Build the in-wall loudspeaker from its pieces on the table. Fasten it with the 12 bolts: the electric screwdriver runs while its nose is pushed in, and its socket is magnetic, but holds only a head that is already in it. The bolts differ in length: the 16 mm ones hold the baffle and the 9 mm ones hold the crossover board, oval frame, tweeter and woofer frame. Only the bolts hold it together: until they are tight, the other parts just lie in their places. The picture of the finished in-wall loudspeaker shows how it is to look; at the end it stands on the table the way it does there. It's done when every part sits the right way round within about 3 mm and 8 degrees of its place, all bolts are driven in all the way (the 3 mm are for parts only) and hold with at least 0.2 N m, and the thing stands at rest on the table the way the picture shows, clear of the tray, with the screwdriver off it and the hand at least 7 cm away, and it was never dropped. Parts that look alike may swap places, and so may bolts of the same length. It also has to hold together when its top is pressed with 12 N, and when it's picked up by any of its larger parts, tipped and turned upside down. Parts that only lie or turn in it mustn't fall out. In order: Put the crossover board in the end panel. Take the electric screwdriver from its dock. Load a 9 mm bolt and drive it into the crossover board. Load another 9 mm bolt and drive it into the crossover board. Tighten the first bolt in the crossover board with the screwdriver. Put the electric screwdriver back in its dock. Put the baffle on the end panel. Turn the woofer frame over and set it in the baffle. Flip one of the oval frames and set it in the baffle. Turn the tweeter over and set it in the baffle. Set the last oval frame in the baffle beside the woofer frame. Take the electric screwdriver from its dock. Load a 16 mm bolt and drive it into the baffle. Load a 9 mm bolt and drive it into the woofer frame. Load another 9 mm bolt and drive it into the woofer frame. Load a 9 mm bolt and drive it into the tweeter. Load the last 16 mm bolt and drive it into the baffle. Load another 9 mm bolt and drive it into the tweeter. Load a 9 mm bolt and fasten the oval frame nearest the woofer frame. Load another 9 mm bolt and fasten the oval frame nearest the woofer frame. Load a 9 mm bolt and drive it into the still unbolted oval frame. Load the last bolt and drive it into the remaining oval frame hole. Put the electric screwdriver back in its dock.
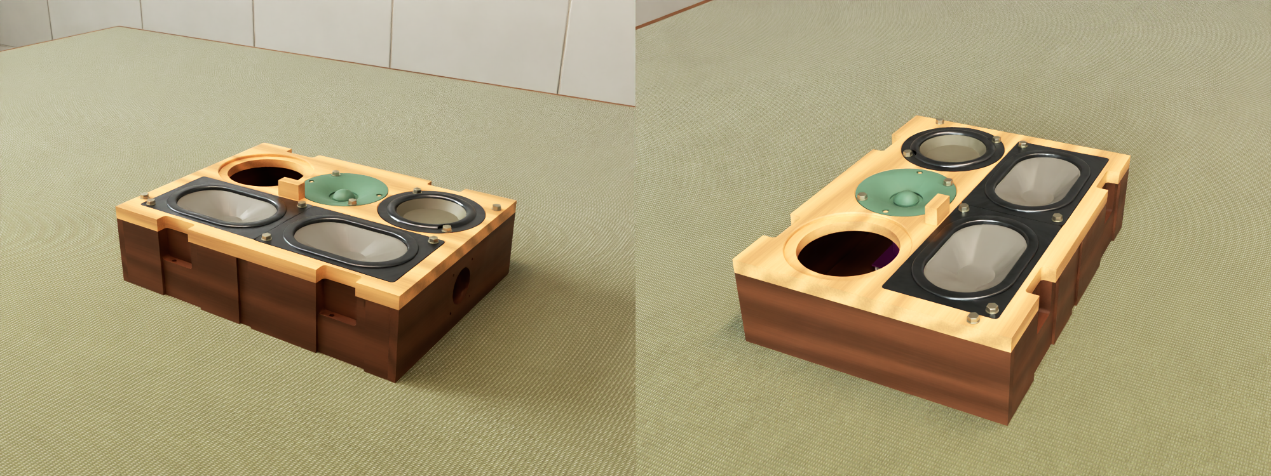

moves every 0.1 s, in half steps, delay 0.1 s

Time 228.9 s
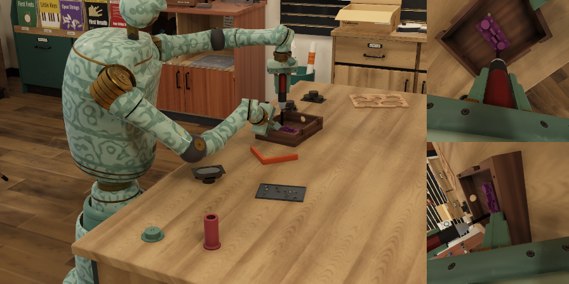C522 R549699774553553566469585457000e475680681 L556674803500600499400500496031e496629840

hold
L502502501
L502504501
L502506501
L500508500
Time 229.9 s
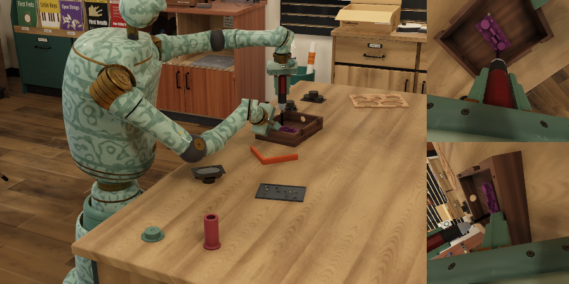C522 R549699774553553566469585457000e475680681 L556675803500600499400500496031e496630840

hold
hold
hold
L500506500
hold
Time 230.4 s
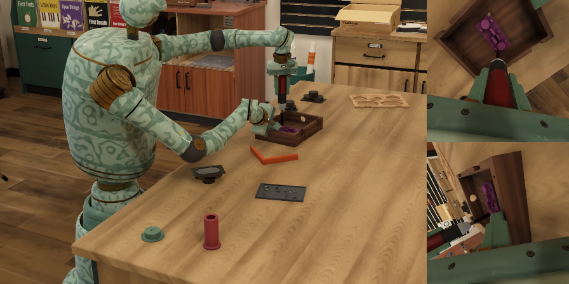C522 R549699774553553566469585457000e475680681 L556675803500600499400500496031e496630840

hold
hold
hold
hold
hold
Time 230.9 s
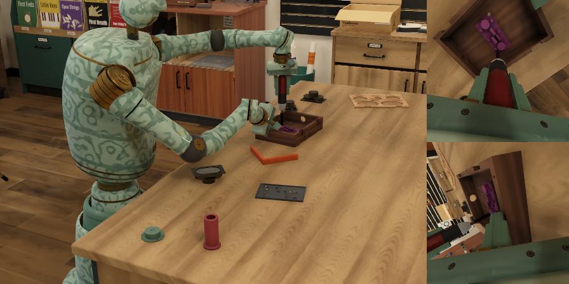C522 R549699774553553566469585457000e475680681 L556675803500600499400500495031e496630840

hold
hold
hold
hold
hold
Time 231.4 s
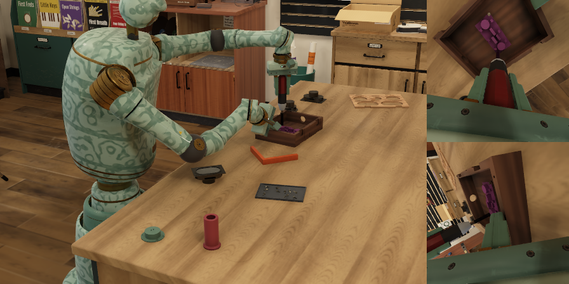C522 R549699774553553566469585457000e475680681 L556675803500600499400500495031e496630840

hold
hold
hold
hold
hold
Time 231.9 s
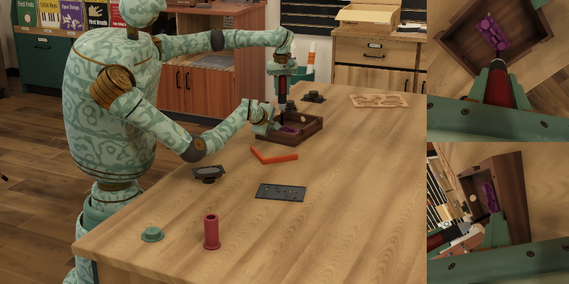C522 R549699774553553566469585457000e475680681 L556675803500600500400500495031e496630840

hold
L500508500
L499512502
L499512502
L500512500
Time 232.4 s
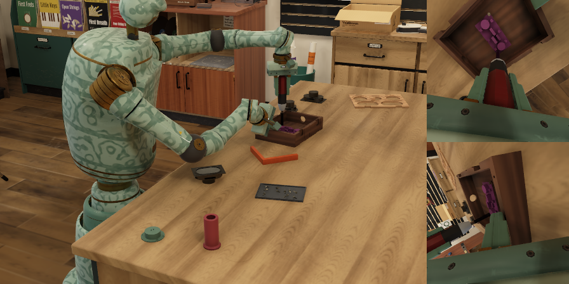C522 R549699774553553566469585457000e475680681 L556676803500600499400500495031e496630840

hold
hold
hold
L499510502
hold
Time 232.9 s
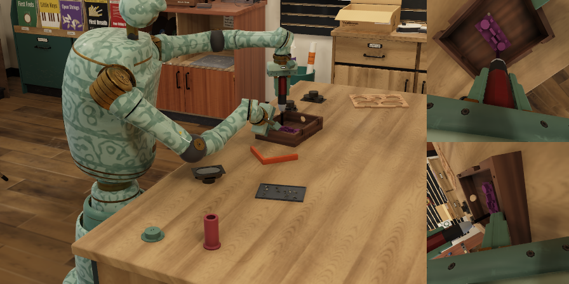C522 R549699774553553566469585457000e475680681 L556676803500600500400500495031e496630840

L502510501
hold
L500510500
hold
L499510502
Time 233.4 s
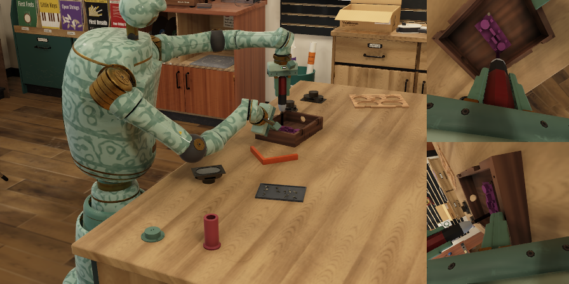C522 R549699774553553566469585457000e475680681 L556676803500600500400500496031e496630840

hold
hold
L500510500
hold
L500510500
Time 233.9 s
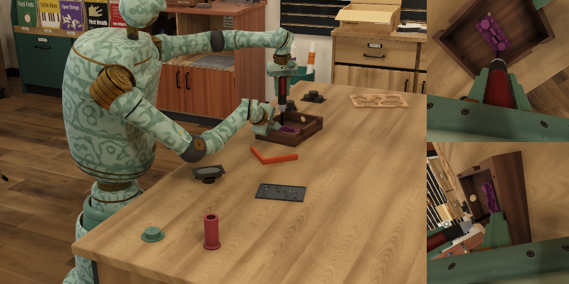C522 R549699774553553566469585457000e475680681 L556676803500600499400500494031e496630840

hold
hold
hold
hold
hold
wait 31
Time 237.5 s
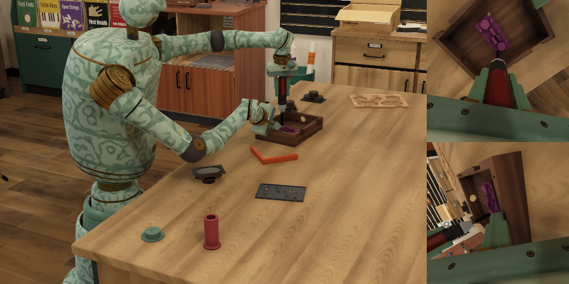C522 R549699774553553566469585457000e475680681 L556676803500600500400500495031e496630840

hold
hold
hold
hold
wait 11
L500506500
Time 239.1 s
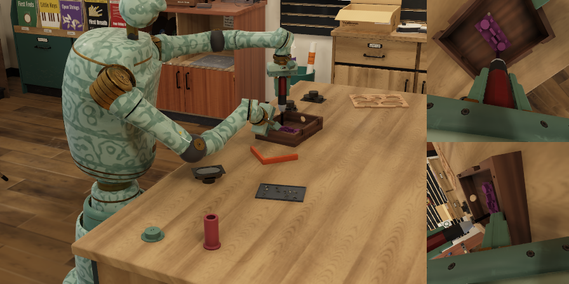C522 R549699774553553566469585457000e475680681 L556676803500600500400500495031e496630840

L500498500
L500494500
L500492500
L500490500
L500486500
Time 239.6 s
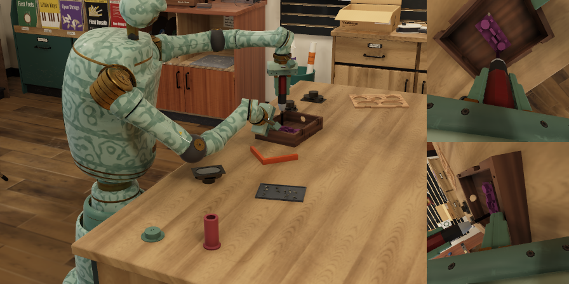C522 R549699774553553566469585457000e475681681 L556675803500600499400500496031e496629840

R499512502 L500476500
R498510499 L499462502
R498504499 L500444500
R498496499 L499432497
R496482499 L497430482
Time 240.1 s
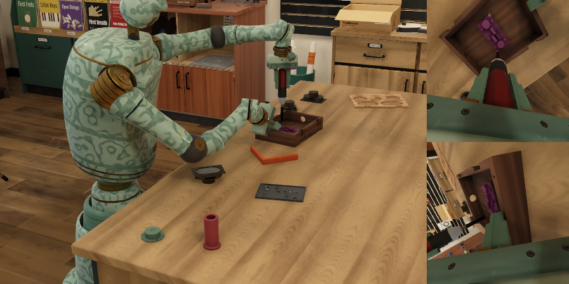C522 R549699774553554566469584456000e476680681 L556665803499600499400499496031e496623839

R496462494 L494430460
R489460471495500503500e504492482 L492438436
R476470437489500507500 L488452416
R468482412486500510500 L486466403
R465488402485500512500 L486482396
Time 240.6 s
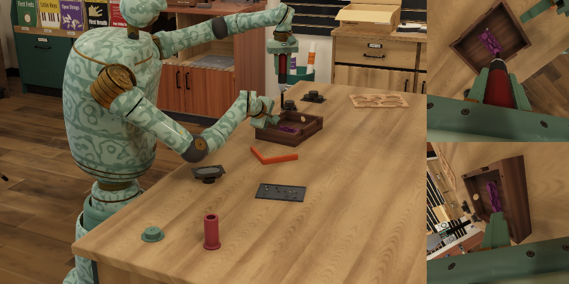C522 R546692768551557564467582453000e476679676 L555651791499600499400499495031e499615832

R465488402485500514500 L488490397
R464486400483500513500 L487494399
R462486397484500511500e492486423 L486496396
R462488397485498512500 L484496396
R462490399485498514500 L483496398
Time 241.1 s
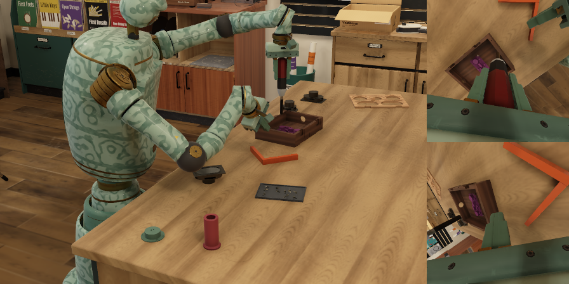C522 R537689741545571554458571443000e475677656 L552649763499600499400499495031e505610814

R462486397483500513500 L486496396
R464484400483500513500 L485498398
R462484399483500513500e480462428 L485498400
R462484399483498513500 L488498414
R462486399485498514500 L492498436
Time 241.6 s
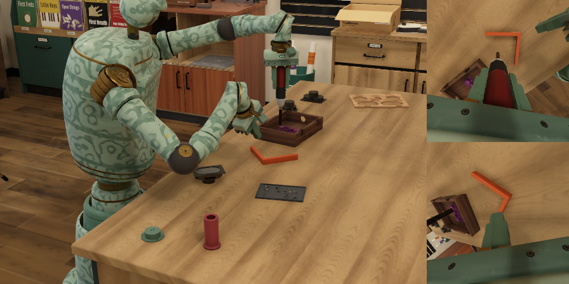C522 R526685711536583542451555433000e469667631 L548648733499600499400499496031e507608788

R462486399485500514500 L494498460
R460486398483500513500 L497496482
R462486399484500511500 L499496496
R460486398484500511500
R461484401485500514500e454460453
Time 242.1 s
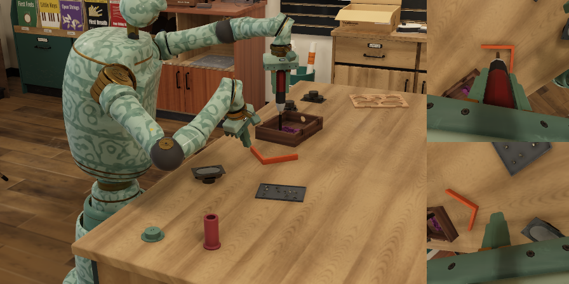C522 R516682684527592530446540426000e458654614 L547649725499600499400499495031e506609782

R461484401485500514500
R461484401483500513500
R462484399483500513500
R461484396483500513500
R461484396485500512500
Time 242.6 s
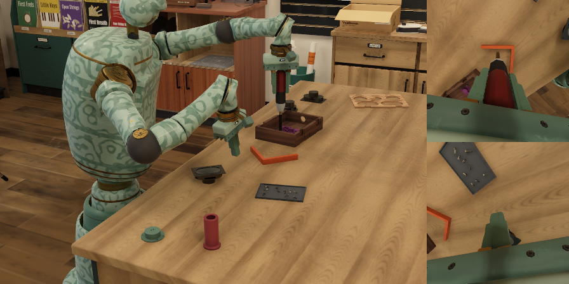C522 R507678657516597516442523422000e445643603 L547649725499600499400499495031e506609782

R460482398485500512500
R461482401484500511500
R466486413485500512500
R474488432489500509500
R484492459492500506500 L498496499
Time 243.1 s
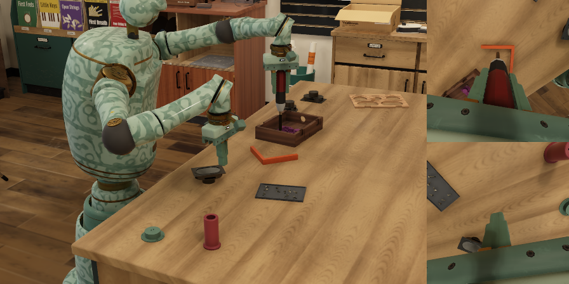C522 R497674632506600504441507420000e433635599 L547649725499600499400499496031e506609782

R491496482
hold
hold
hold
hold
B499497498
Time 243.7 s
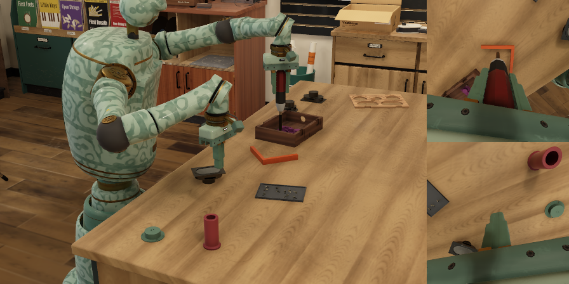C522 R496674628505600501441504419000e432635598 L547649725499600499400499496031e506609782

B498492495
B497485491
B496479487
R499500497 B495473484
B493467480
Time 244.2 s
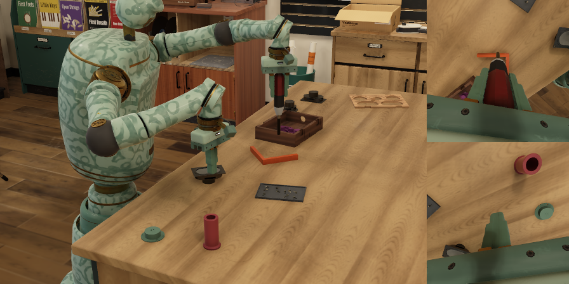C522 R490674618505600501438503421000e426635592 L544649713499600499400499499031e505609773

B492462477
B491458475
B490455473
B489452470
B488450469
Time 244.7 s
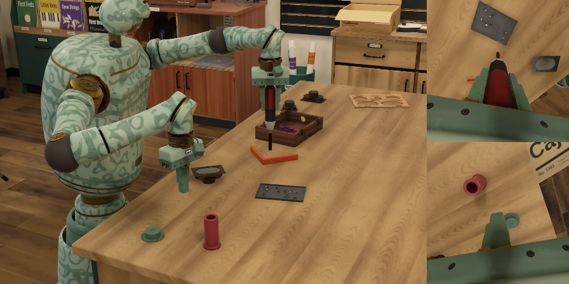C522 R468674586505600500430503428000e401635565 L532649675499600499400499509031e499609736

B488448469
B488448468
B488448468
B489450469
B490452471
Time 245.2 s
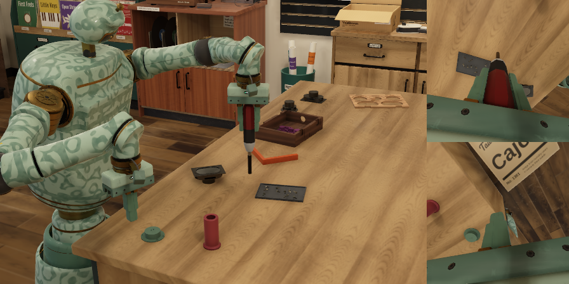C522 R439674552505600500422504437000e370635540 L513649633499600499402499521031e488609698

B490454472
B491458475
B492463477
B493468480
B494474484
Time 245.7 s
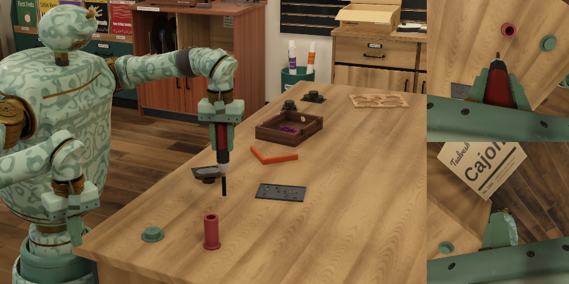C522 R415674529505600500417504444000e345635522 L495649602499600500404499530031e477609670

B495479488
B497486491
B499492495
hold
hold
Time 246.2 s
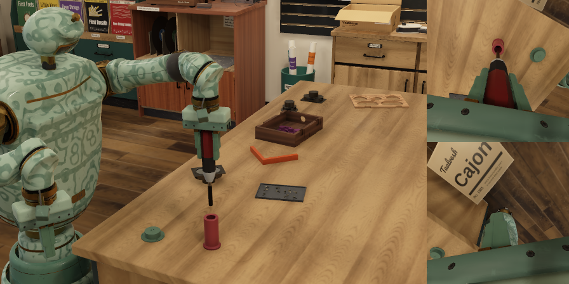C522 R407674522505600499415504447000e336635517 L489649593499600500405499532031e472609661

hold
hold
hold
hold
hold
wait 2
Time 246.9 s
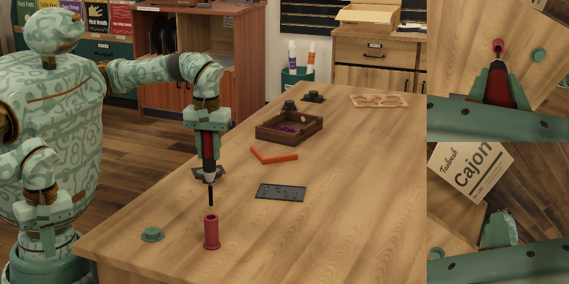C522 R407674522505600499416504447000e337635518 L490649593499600499405499532031e473609661

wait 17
L497500501
L496514499
L497532497
L499550497
L499564497
L498572499
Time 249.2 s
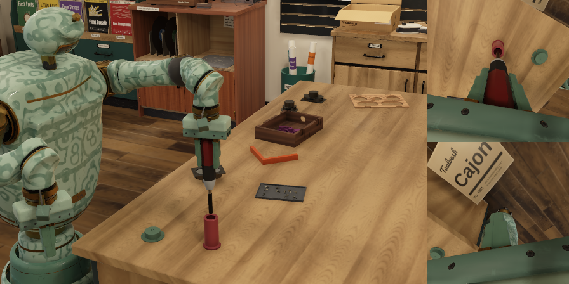C522 R407674522505600499416504447000e337635518 L489658593499600499405499532031e474615662

L497570501
L497558501
L497546501
L497534501
L497522501
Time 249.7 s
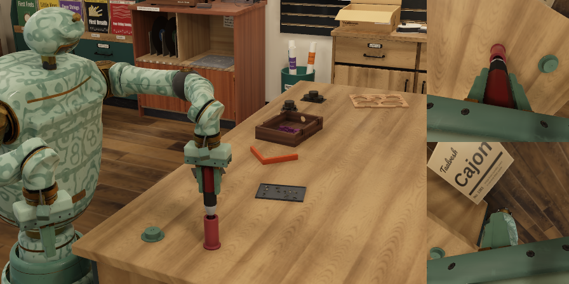C522 R407674522505600499416504447000e337635518 L489675592499600499405499532031e476624662

L499508502
L499500502
hold
hold
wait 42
L497500501500500500519
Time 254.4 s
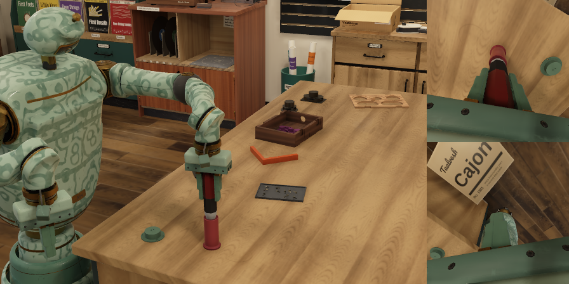C522 R407674522505600499416504447000e337635518 L489677592499600499405500532031e476625663

hold
L499498502
L500484500
L498466499
L497444501
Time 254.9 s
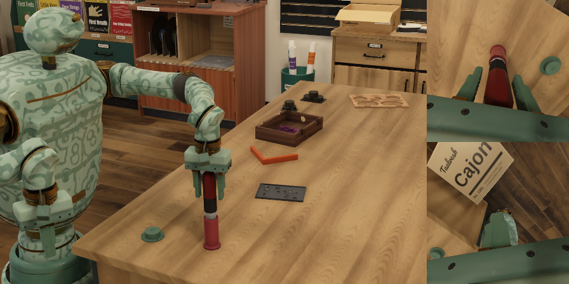C522 R407674522505600499416504447000e337635518 L489675592499600499405500532050e476625663

L497426503
L499416502
L498416499
L500428500
L501446503500500500494
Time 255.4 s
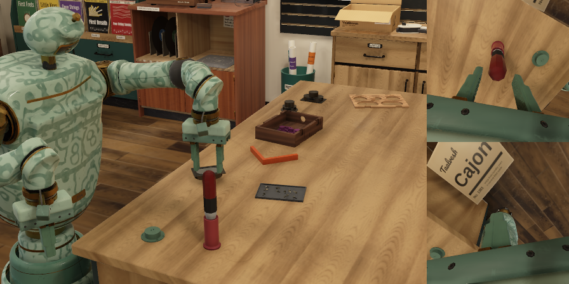C522 R407674522505600499416504447000e337635518 L489655592499600499405500532050e474614662

L509476511500506500500
L520506523502516501488
L536532539502528501500
L550544552500536500500
L556548561500542500500
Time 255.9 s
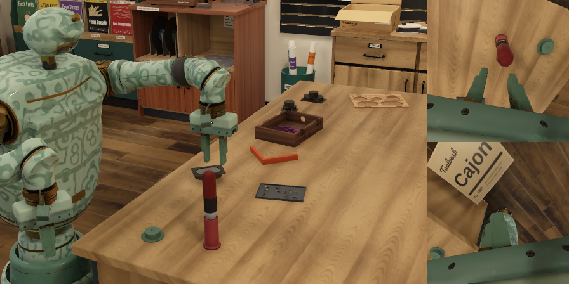C522 R407674522505600499416504447000e337635518 L495655599499600500411499546034e476613665

L556548565500544500500
L556546565500544500500
L560546566500544500503
L560548566502544501500
L560548566503544499495
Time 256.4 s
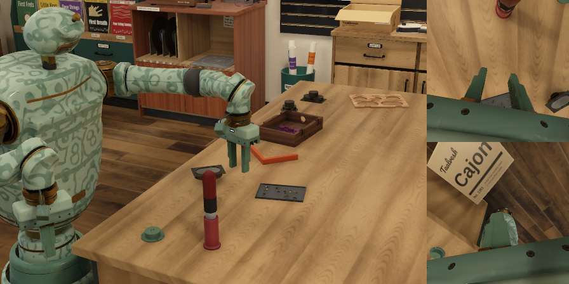C522 R407674522505600499416504447000e336635518 L511667616498600500437499578037e483625679

L559546564501544498500
L559546564500544500500
L557548563500544500500
L556554561500546500500
L553558557501544498500
